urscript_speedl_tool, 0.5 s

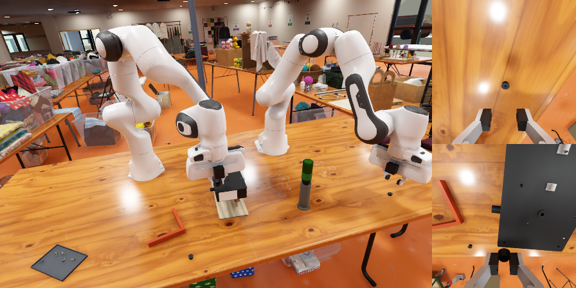R -31 481 703, 0 100 0, 97 0 24, 14. L 651 575 783, -2 100 0, 48 1 -88, 32. Camera 651, -3 43 90, 100 7 0

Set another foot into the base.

speedl(in_tool([0.000, 0.000, 0.000, 0.00, 0.00, 0.00]), a=5) # right
rq_move(226) # right
speedl(in_tool([0.001, 0.001, 0.003, 0.00, 0.01, 0.00]), a=5) # left
rq_move(152) # left
